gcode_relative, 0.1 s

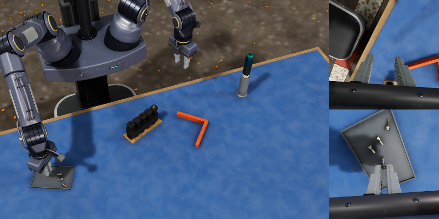R 606 -316 43, -1 0 -100, 74 -67 -1, 8. L 371 299 172, 0 0 -100, 91 41 0, 38. Base. Camera 1579 -242 1469, -59 23 -77, 35 94 1

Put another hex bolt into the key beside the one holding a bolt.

T1 G91 G1 X-4.5 Y11.5 Z6.3 A1.3 B0.0 C-3.8 S0.0
